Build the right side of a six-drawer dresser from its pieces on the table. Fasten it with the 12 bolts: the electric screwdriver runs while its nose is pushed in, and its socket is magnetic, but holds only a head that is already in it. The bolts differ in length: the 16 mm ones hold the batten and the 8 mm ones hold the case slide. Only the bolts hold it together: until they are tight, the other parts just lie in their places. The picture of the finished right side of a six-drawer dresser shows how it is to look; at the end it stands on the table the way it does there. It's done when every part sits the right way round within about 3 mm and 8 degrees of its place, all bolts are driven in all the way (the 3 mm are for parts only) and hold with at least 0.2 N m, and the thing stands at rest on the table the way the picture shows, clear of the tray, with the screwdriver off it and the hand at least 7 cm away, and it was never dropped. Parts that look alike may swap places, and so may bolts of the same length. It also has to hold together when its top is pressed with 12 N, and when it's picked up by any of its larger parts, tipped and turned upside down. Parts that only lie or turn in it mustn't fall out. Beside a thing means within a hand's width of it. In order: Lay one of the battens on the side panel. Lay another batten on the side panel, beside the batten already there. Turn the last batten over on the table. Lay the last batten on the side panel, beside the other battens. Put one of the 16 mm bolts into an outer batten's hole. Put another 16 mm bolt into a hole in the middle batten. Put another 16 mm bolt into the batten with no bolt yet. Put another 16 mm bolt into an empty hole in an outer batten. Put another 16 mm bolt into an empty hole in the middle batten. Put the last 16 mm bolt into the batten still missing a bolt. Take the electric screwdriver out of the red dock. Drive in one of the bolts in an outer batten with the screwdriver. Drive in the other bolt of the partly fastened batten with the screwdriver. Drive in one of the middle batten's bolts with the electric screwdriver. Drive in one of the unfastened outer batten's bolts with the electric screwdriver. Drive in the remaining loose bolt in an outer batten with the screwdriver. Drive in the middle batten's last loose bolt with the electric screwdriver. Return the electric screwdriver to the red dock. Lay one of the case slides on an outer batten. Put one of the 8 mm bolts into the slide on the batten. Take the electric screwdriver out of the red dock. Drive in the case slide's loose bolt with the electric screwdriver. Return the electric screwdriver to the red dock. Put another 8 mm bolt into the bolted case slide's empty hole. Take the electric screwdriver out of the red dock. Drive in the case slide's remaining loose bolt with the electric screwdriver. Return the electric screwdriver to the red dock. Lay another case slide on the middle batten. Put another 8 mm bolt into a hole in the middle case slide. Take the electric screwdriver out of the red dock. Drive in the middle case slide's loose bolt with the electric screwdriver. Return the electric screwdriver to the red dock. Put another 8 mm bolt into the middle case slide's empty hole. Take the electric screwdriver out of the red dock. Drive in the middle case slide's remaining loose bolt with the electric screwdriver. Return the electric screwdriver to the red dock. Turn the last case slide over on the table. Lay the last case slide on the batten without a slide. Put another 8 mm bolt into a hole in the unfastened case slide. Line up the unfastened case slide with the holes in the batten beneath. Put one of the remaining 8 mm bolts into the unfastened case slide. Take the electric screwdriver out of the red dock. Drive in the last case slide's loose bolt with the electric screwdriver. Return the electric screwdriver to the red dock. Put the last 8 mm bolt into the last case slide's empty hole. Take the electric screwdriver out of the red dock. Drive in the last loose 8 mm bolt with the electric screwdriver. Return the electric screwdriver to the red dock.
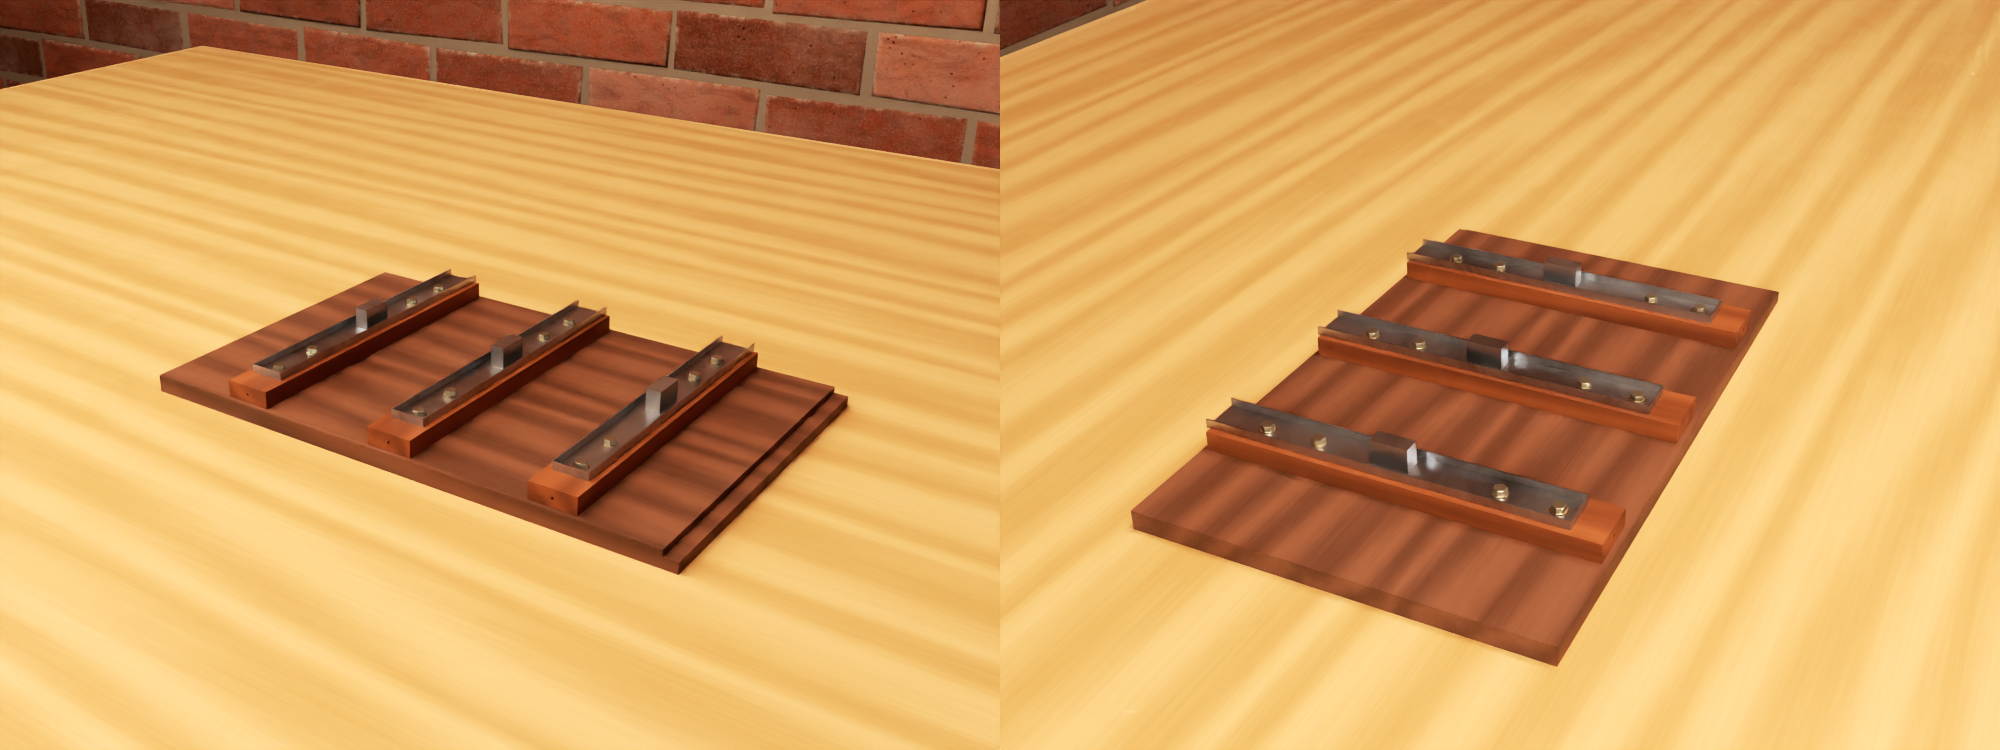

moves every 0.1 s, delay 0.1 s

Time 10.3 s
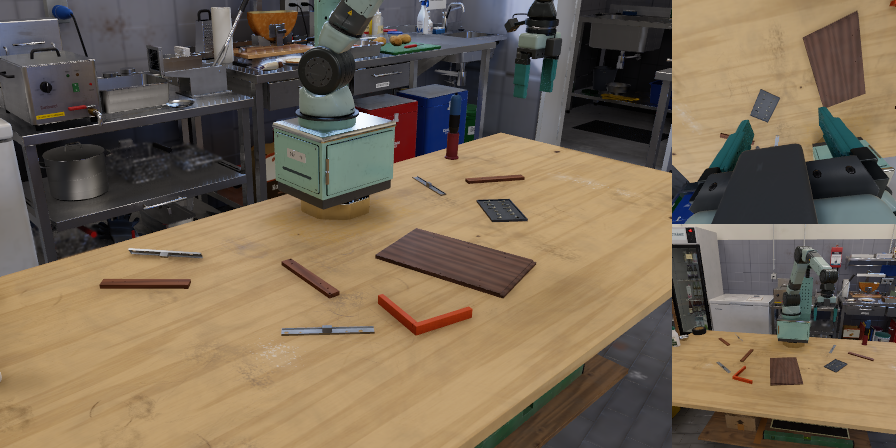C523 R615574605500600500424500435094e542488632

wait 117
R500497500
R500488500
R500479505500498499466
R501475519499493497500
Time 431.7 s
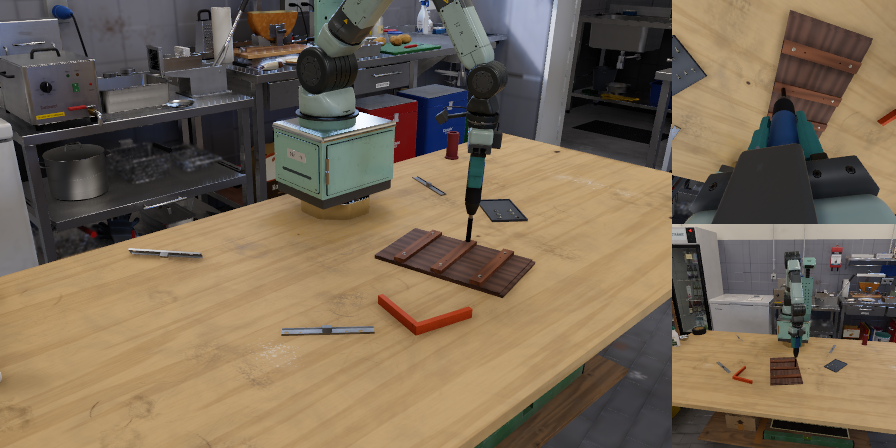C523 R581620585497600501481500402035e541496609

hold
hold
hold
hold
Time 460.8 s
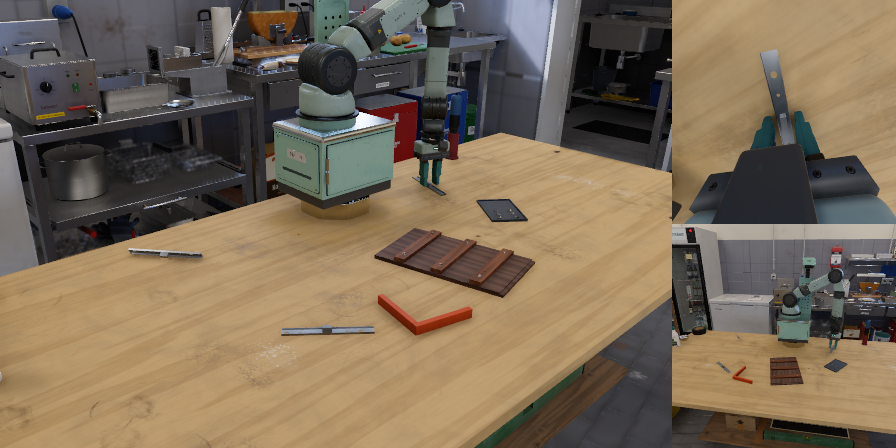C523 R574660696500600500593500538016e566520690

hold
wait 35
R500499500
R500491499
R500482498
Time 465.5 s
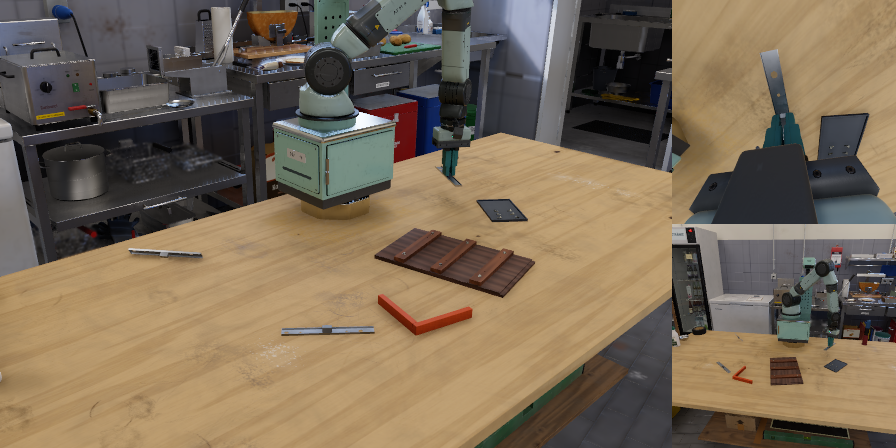C523 R585644666500600500599500513007e567506650

R503500446500512500500
R500500447500513500500
R495500447499513500500
R491499450499512500500
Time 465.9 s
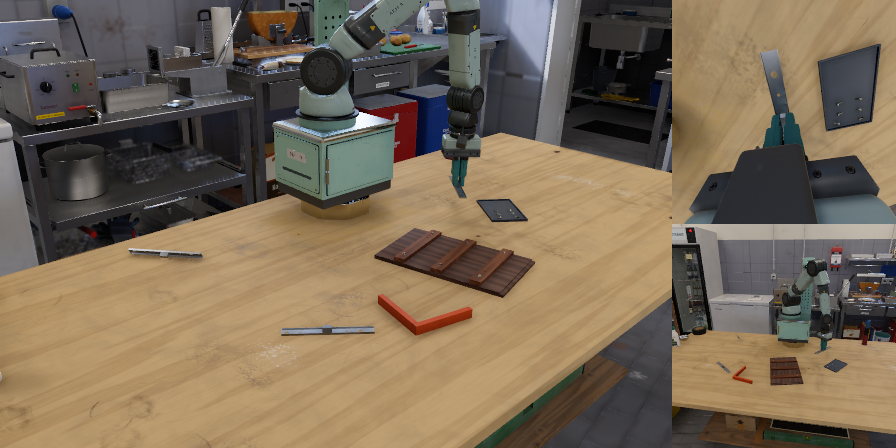C523 R586644643500600501600500494007e565506632

R487499449499513500500
R483501449500513500500
R479501451500513500500
R476500450500513500500
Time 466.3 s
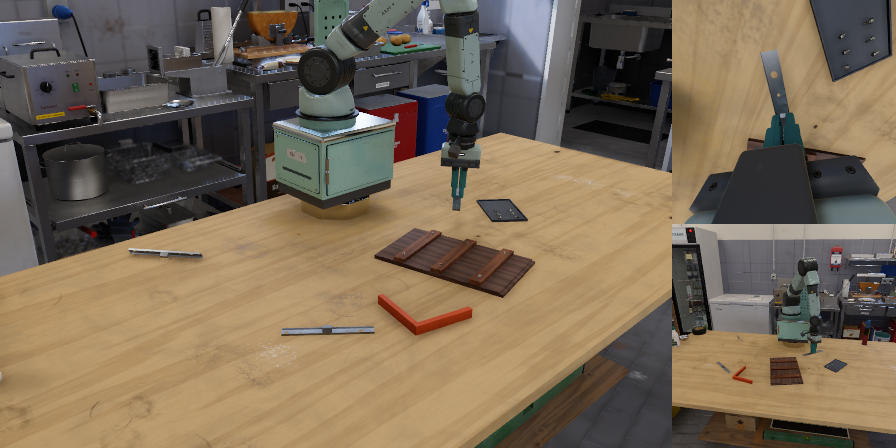C523 R579644621500600500597500475007e558506617

R474499452499513500500
R471500455499512500500
R469502458500513500500
R468506461500513500500
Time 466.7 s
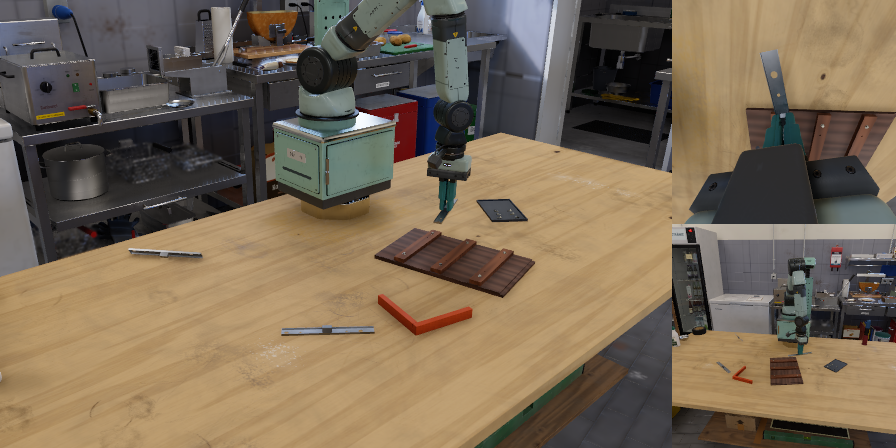C523 R567644600500600499590500457007e548506602

R470509467500511500500
R474511473500509500500
R482512481499507500500
R489513489499504501500
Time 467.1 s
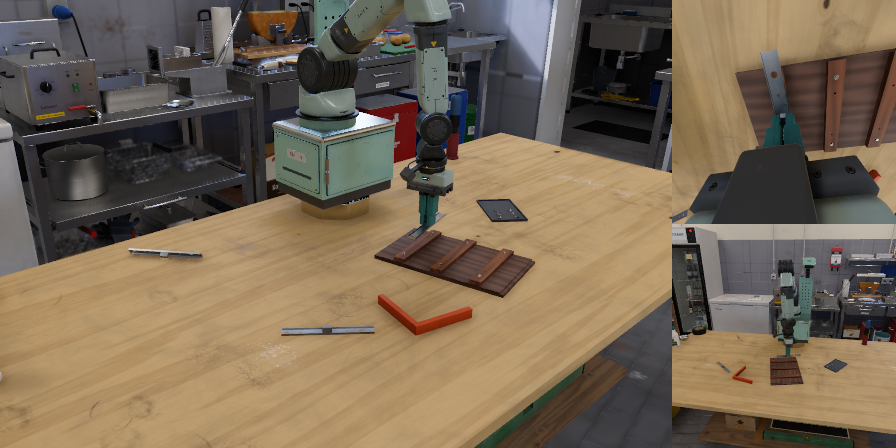C523 R555648587500600500582500443007e543509594

R494512495
R498511499
R500506500
hold
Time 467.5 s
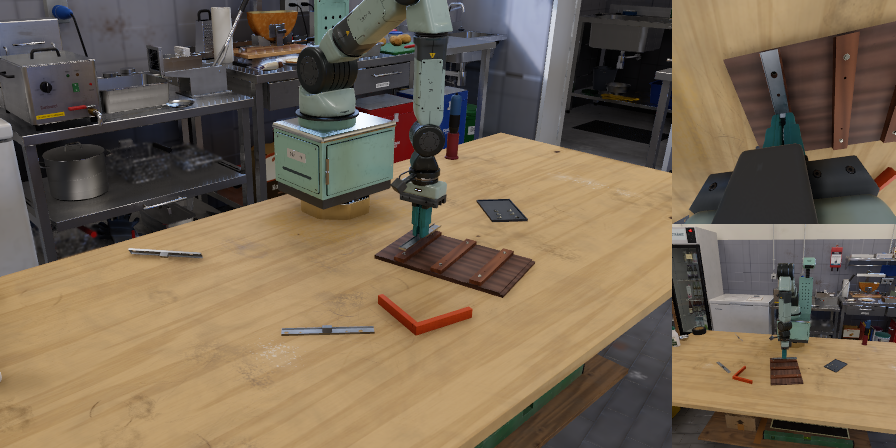C523 R553653585499600499581500441007e547513593

R500500500
hold
hold
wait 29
R500501501501500499500
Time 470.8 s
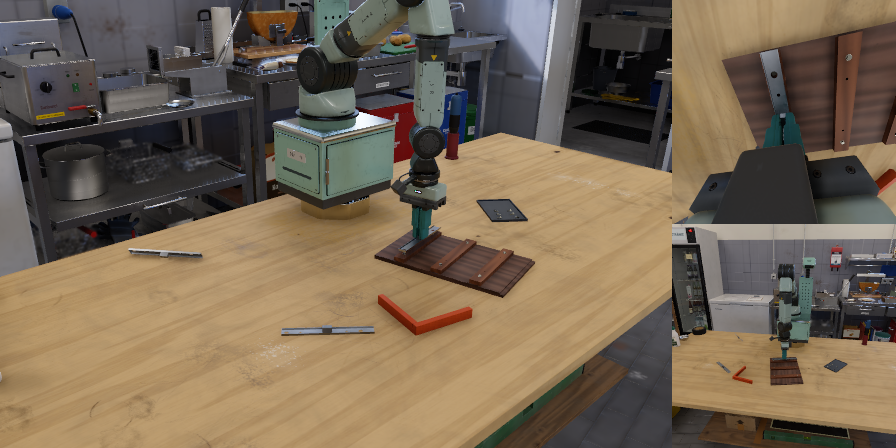C523 R553653585499600499581500441007e547513593

R500503501
R500503501501500499500
hold
R500501500
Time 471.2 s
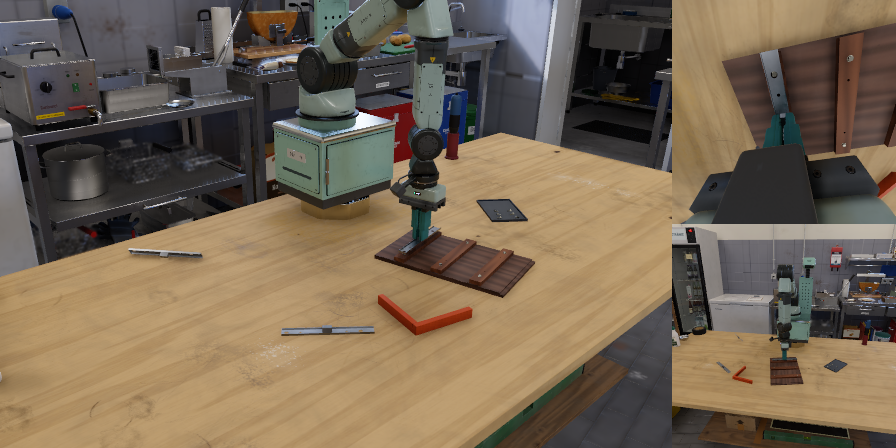C523 R553654585501600501581500441007e546514592

hold
R500501500
R500501500
R500501500
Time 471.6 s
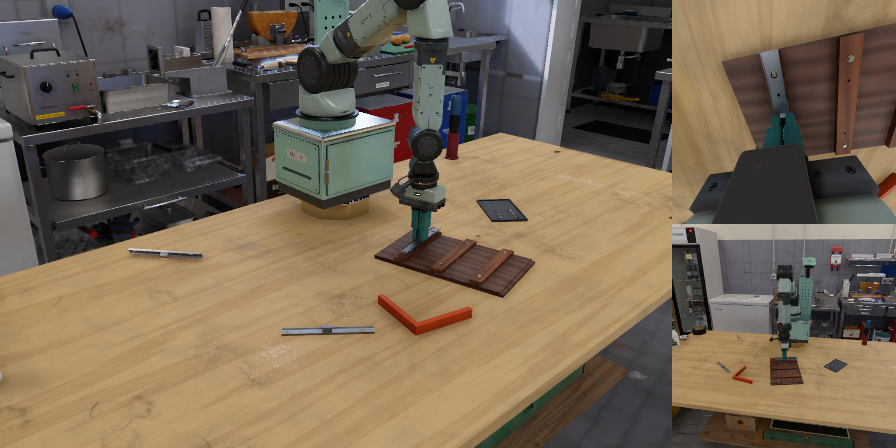C523 R553654585501600501581500441007e547515591

R500501500
hold
R500501500
hold
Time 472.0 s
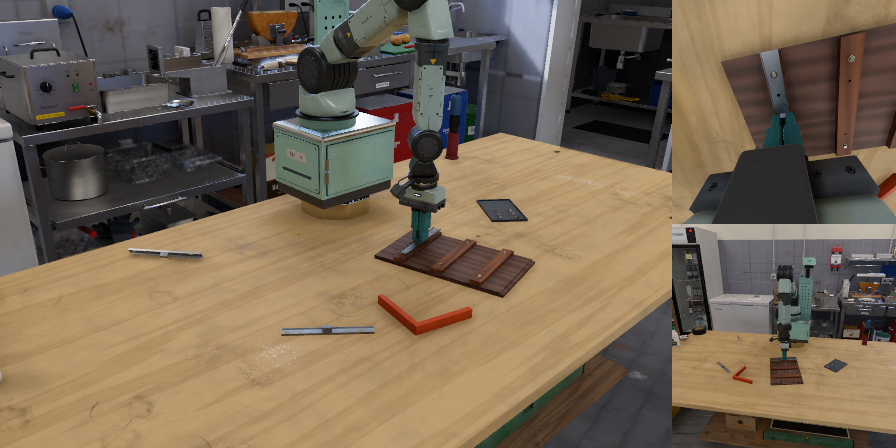C523 R553655585501600501581500441007e547515591

R500501500
hold
R500501500
hold
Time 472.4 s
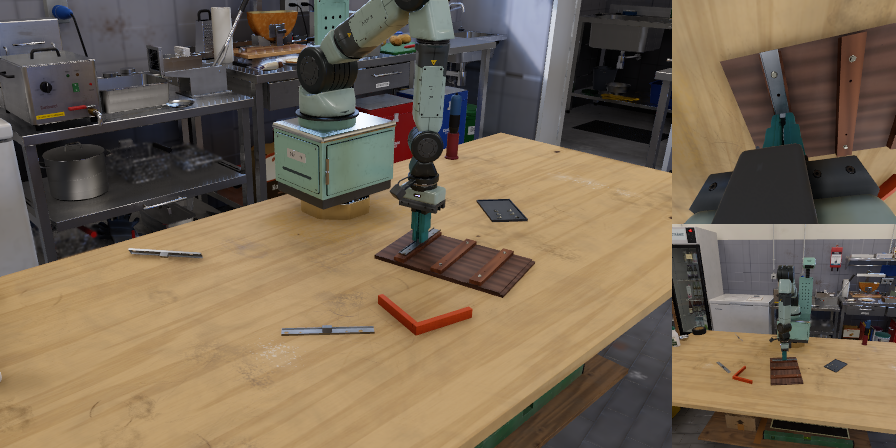C523 R553655585501600500581500441007e548515592

hold
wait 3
R500500500500499500500
R501501500500498500500
R501501500500497500500
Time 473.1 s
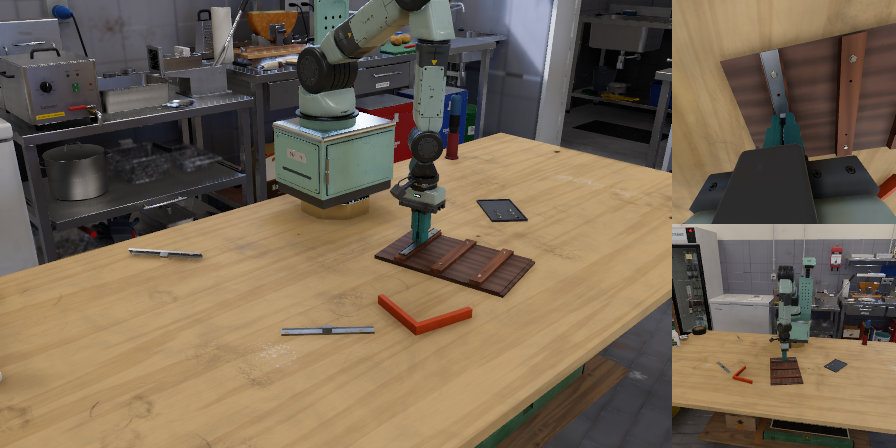C523 R553655585501600500581500442007e548516592

hold
R501501500500501500500
R501501501500505500500
R501501501500505500500
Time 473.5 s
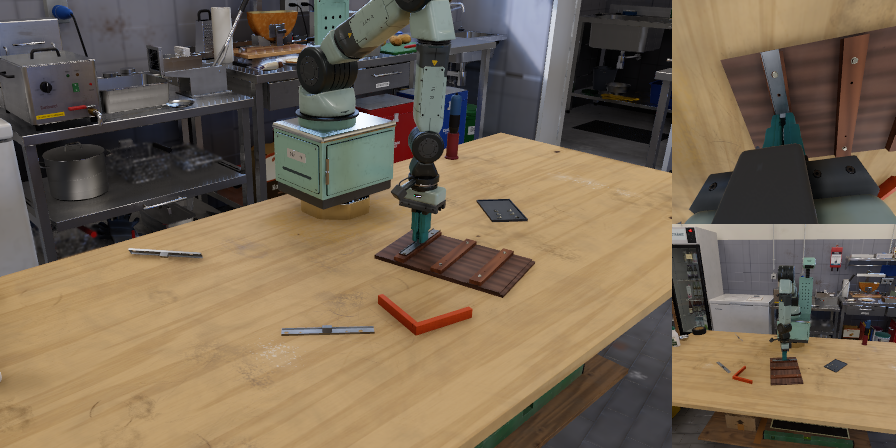C523 R553655585500600500581500442007e548516592

hold
R500501501501500499500
R500501500501497499500
R500501500500495500500
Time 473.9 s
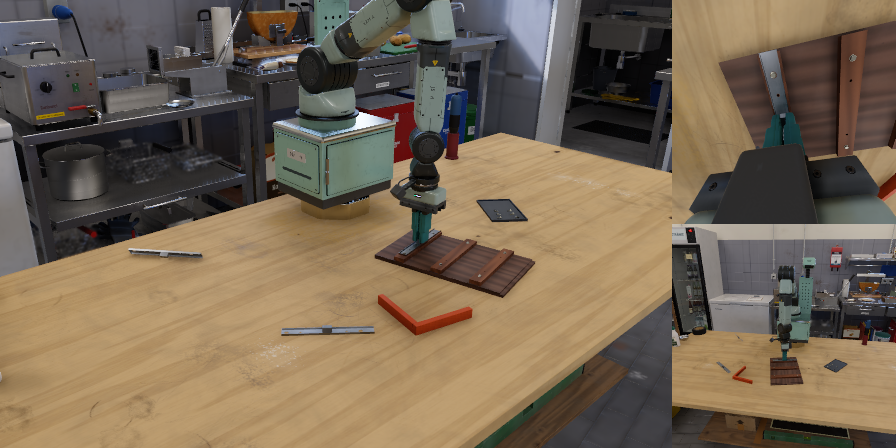C523 R553656585501600500580500440007e548516592

hold
R500501500500500500500
R499501499500504500500
R499501499500505500500
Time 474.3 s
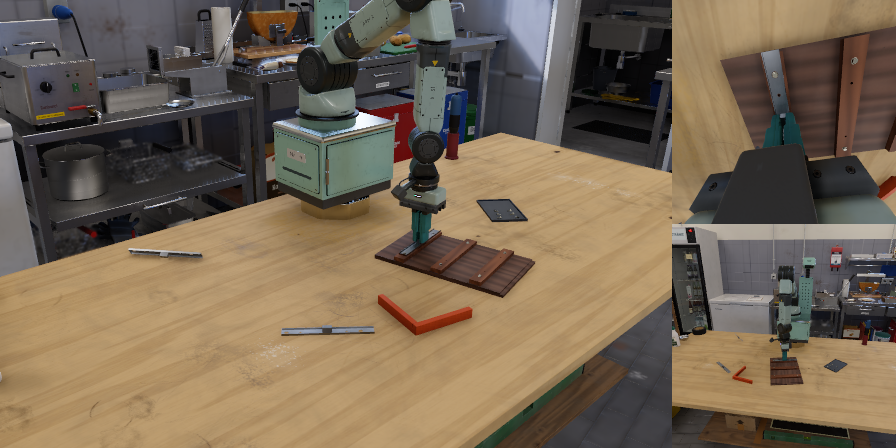C523 R553656585500600500581500442007e548516592

R499501499500504500500
R499501499500501500500
R499501499500497500500
R500501500500495500500
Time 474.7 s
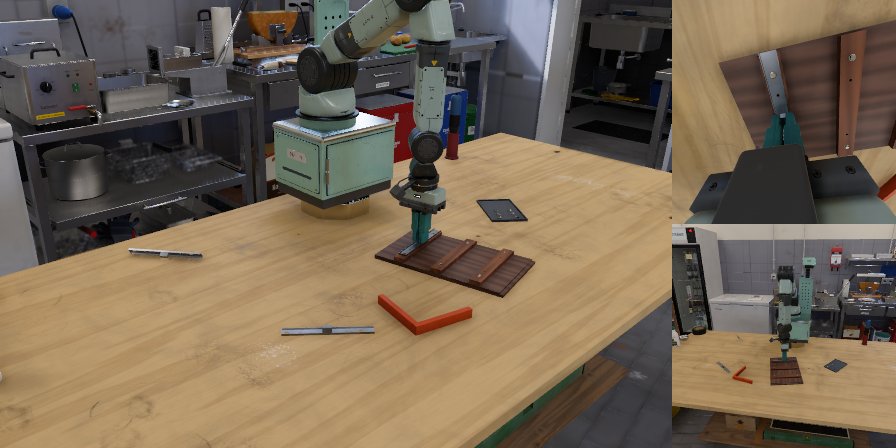C523 R553656585501600501580500440007e548516592

hold
R500501500500500500500
R500501500500503500500
R500501500500503500500
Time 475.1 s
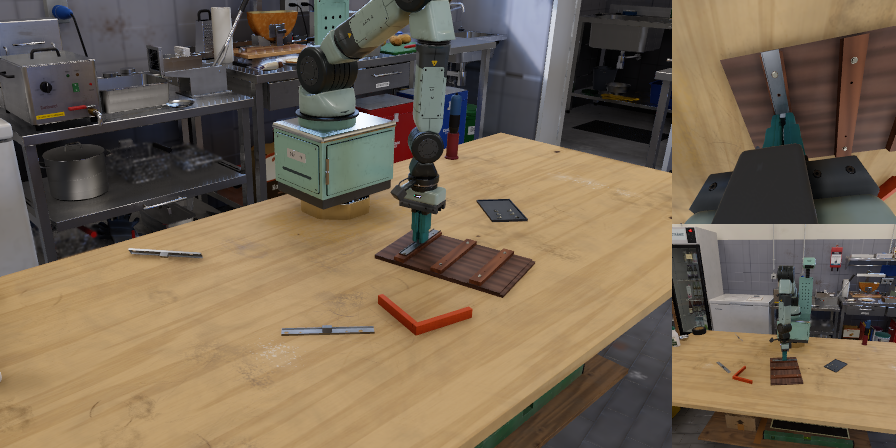C523 R553656585501600501581500442007e548516592

R500501500500501500500
R500501500500500500500
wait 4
R500500500
hold
R500500500500500500514
R500499500500500500503
hold
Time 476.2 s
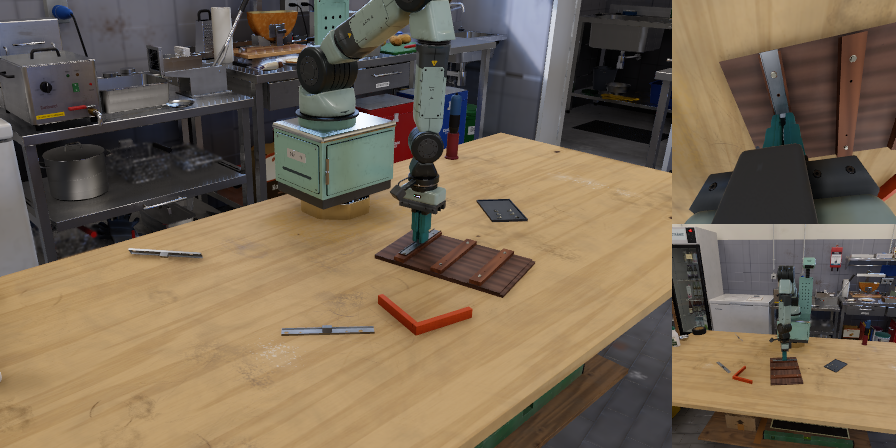C523 R553656585501600501581500441007e548516592

hold
R500499500
R500498500
R499498500500500500520
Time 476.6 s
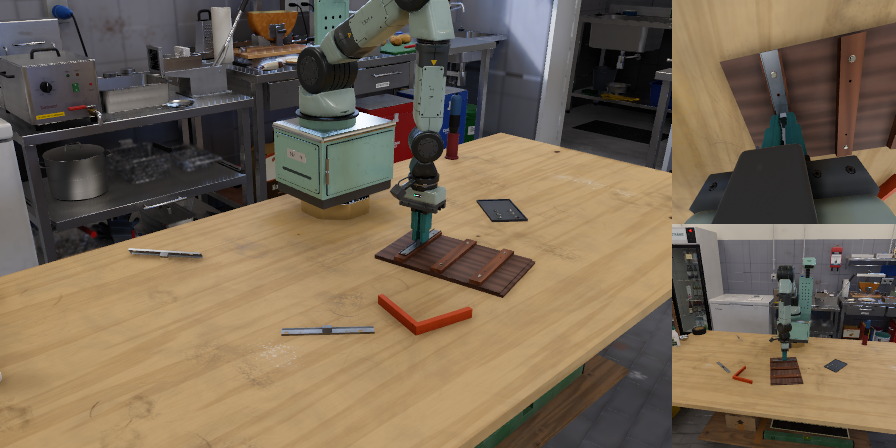C523 R553655585501600501580500441010e547515592

hold
hold
hold
hold
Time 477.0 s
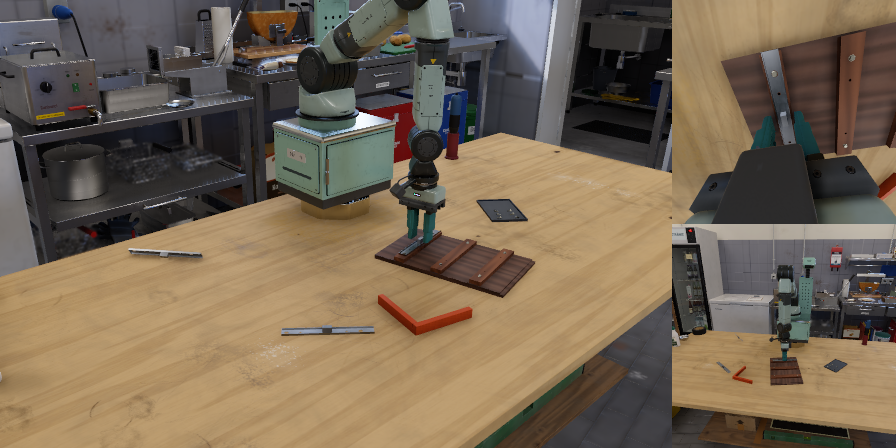C523 R553655585501600501580500441030e547515592

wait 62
R501497500
R501488501
R506480504500502501496
R520479509501509501500
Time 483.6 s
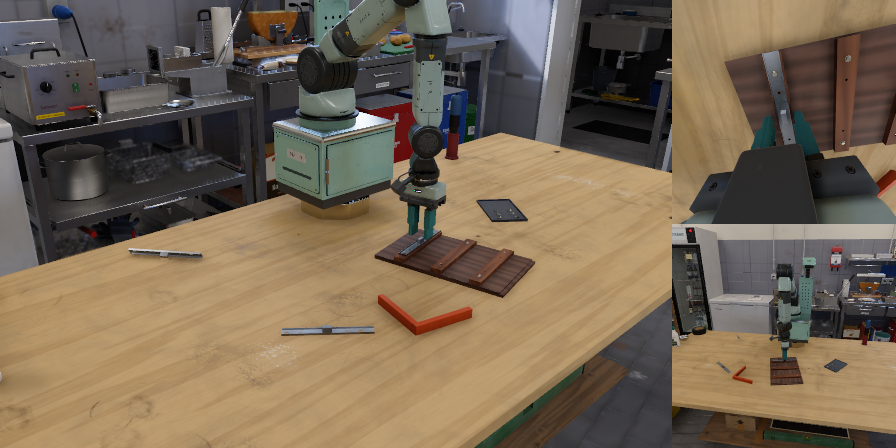C523 R554650586500600500580500440030e543511593

R534483516501514502500
R543489521501517502500
R546495525501518503500
R545499528500518503500
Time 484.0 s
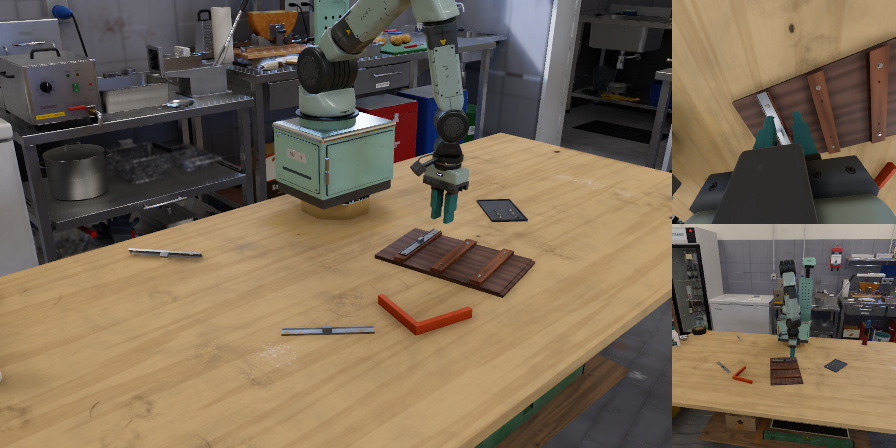C523 R571645594497600502563503422026e548509598

R544500531500518503500
R540501532499517503500
R539501535499517503500
R536500537498517502500
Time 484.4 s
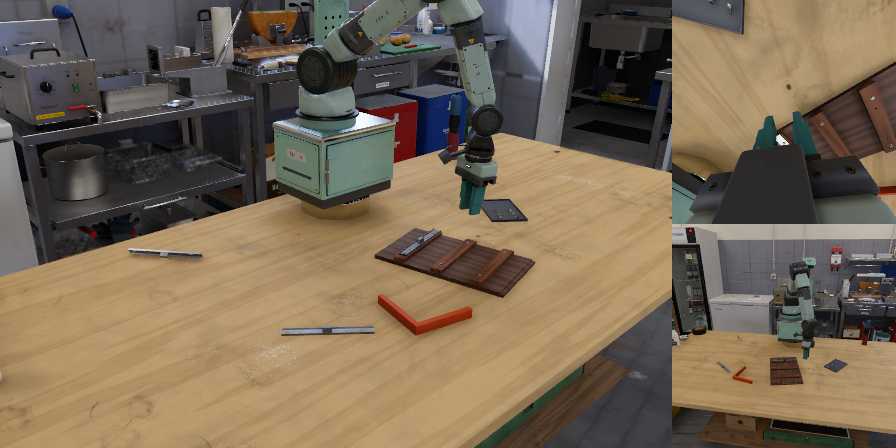C523 R589645609493600502540505408026e561512611

R532501539498516502500
R531504544498515502500
R527508543498515502500
R523512540498513502500
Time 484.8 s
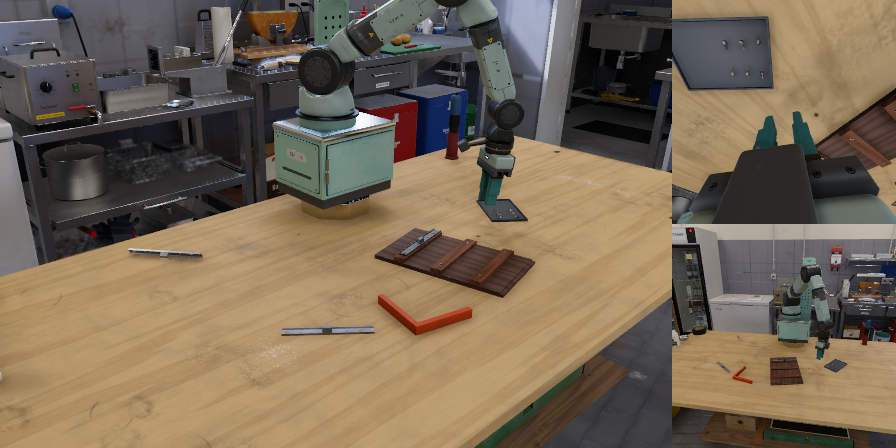C523 R603647627490599501517503401026e571516626

R517515531498510502500
R511518523498507501500
R506517513499505500500
R503513505
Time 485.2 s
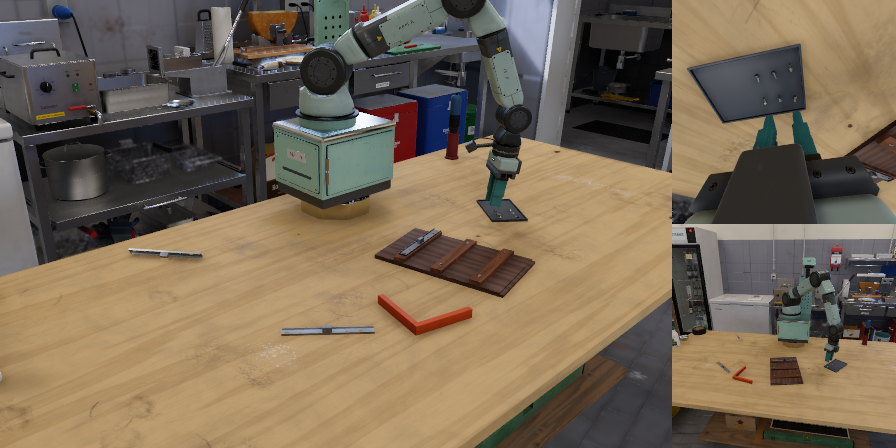C523 R608654637488599500505500400026e578523636

R501509500
hold
hold
hold
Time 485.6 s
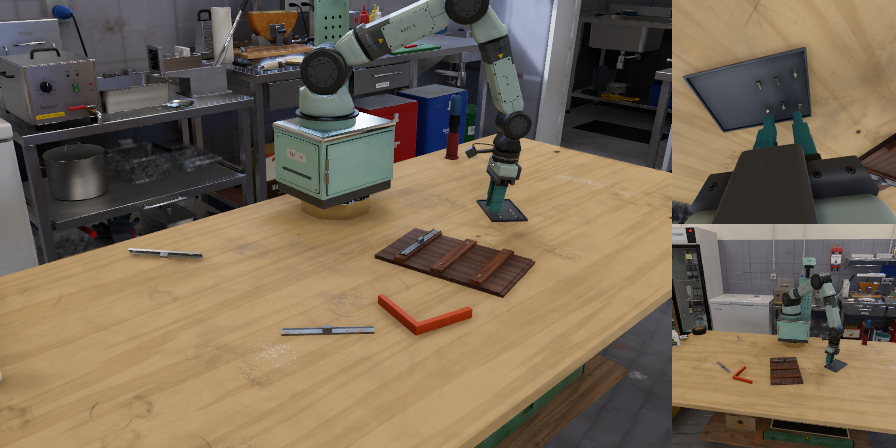C523 R608656638488599500505500400026e579525635

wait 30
R500500500500500500485
hold
hold
hold
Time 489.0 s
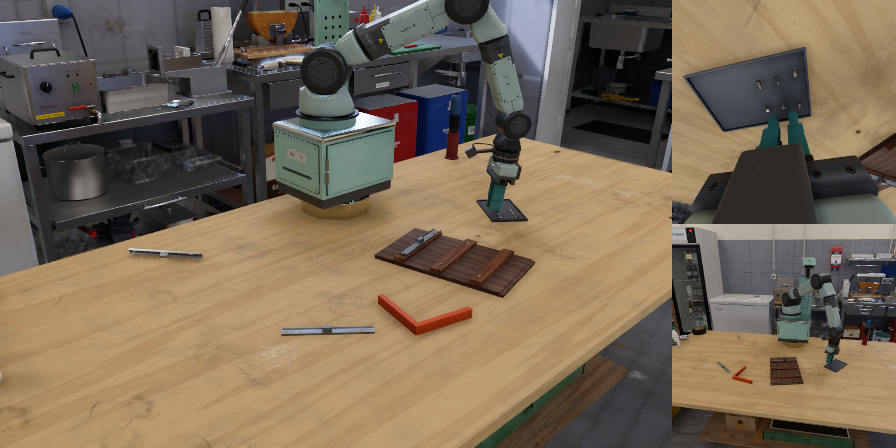C523 R608656638488599500505500400011e579525635

hold
R500504499
R499510498
R499511498500501500500
R500508499
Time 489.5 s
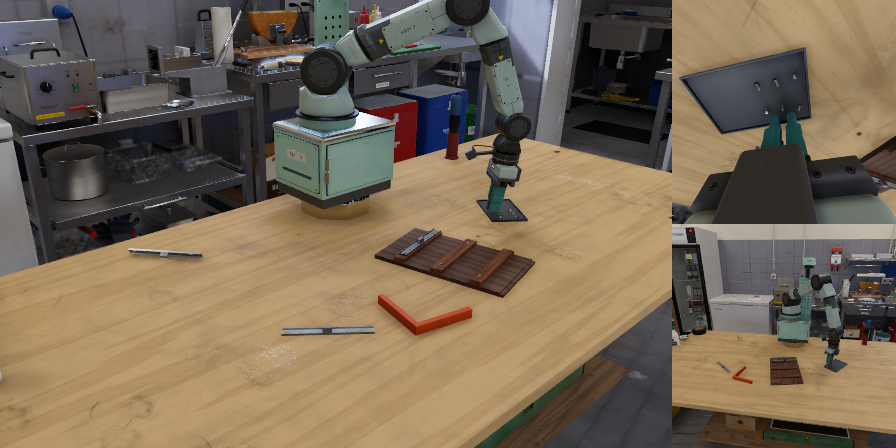C523 R608659637488599500505500400011e580527635

R501504500
hold
hold
hold
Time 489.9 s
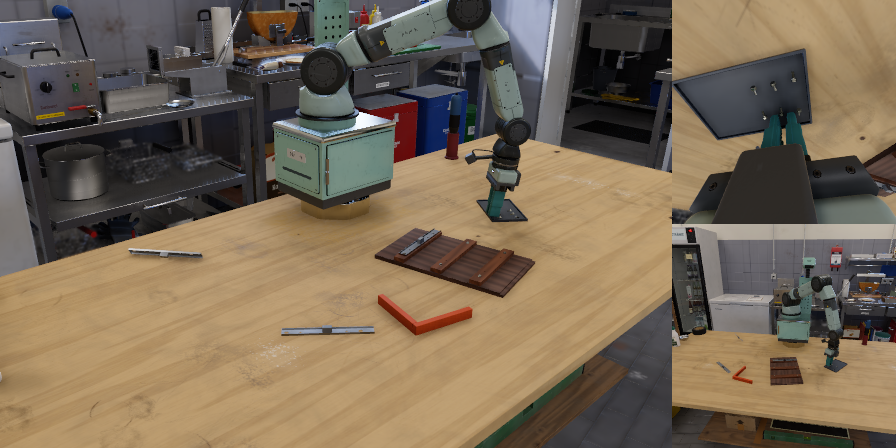C523 R608660637488599500504500400011e580528635

hold
R500500500500500500496
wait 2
R500500500500500500497
hold
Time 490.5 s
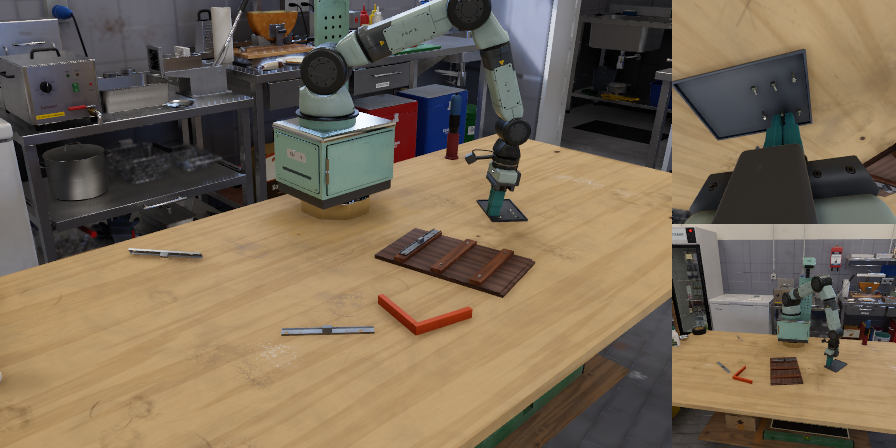C523 R608660637488599500504500400005e580528635

hold
R500500500500500500504
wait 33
R499492498499500501500
R497481495498499501500
R489476485494497505500
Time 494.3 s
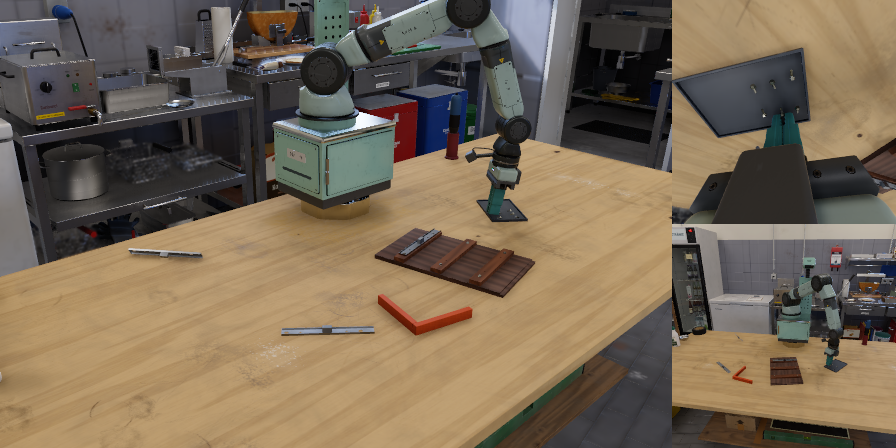C523 R608656636487599498504499400005e579525636

R479476472488495511500
R473480463484493515500
R470488461484493518500
R467493462485493521500
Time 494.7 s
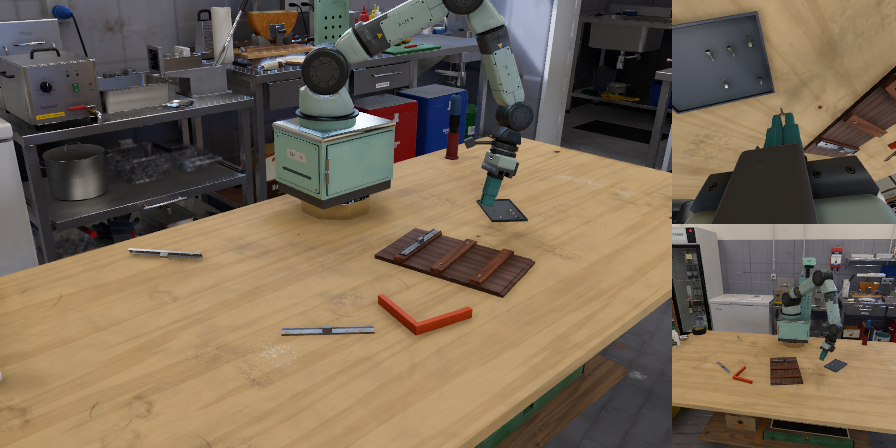C523 R597648622469592477515481403005e578522642

R465495463486494524500
R465494466488495525500
R463493468490496527500
R463493471493497528500
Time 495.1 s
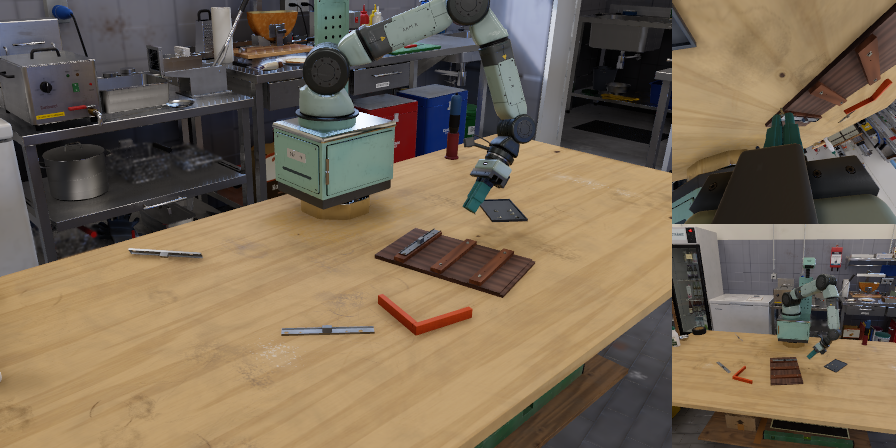C523 R582645607442570459532473409005e583531645

R462495474495498528500
R464497477497500529500
R468499480498501529500
R471502485500502526500
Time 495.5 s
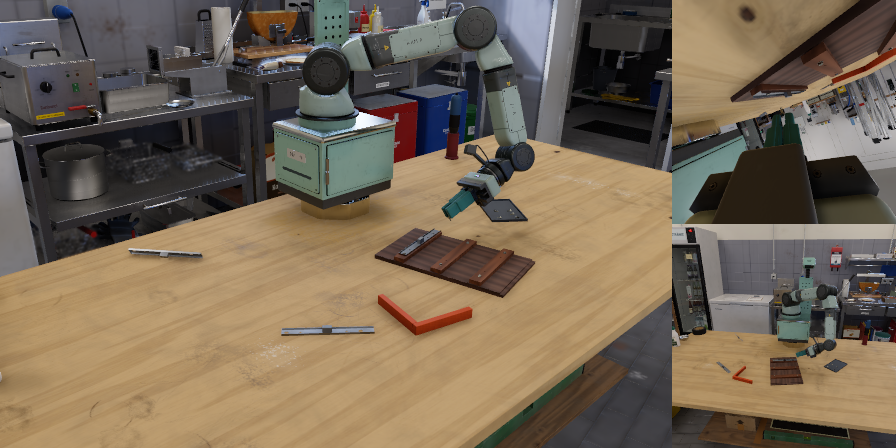C523 R567644596419538456542484410005e587547641

R474505489501503523500
R482509493501503516500
R489512496501502510500
R495512498
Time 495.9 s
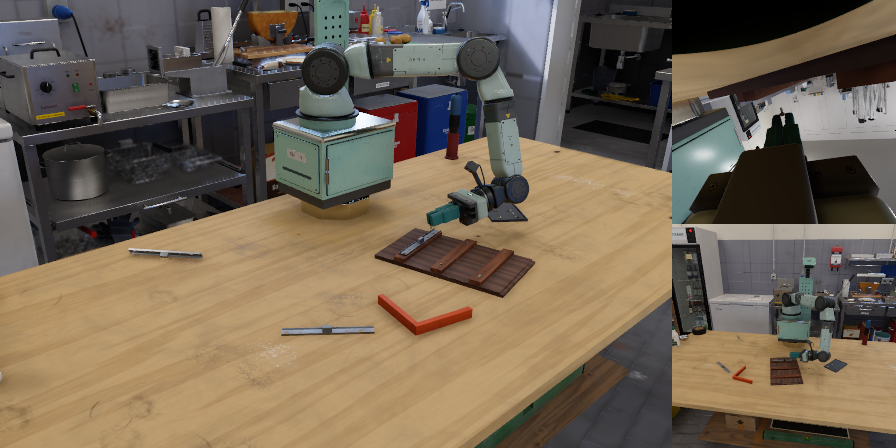C523 R558647593410516459541496409005e589562636

R498510499
R500506500500500500500
hold
hold
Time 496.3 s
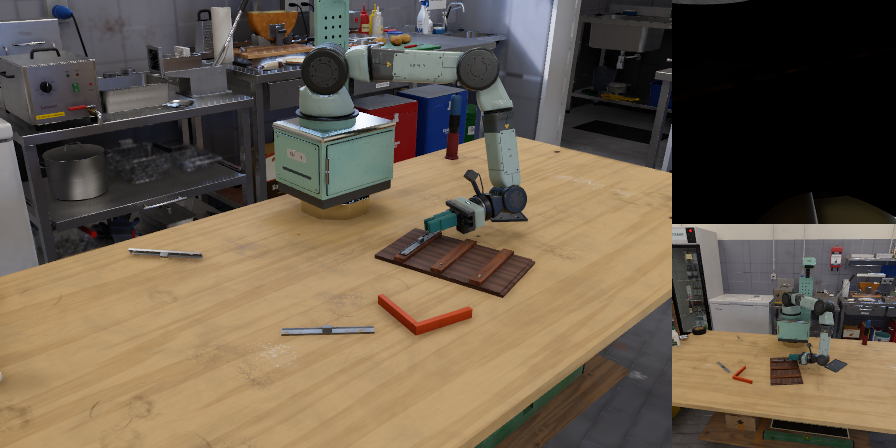C523 R558650593410515460540497409005e589565636

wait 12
R500502500501500500500
R500503500
hold
R500501500
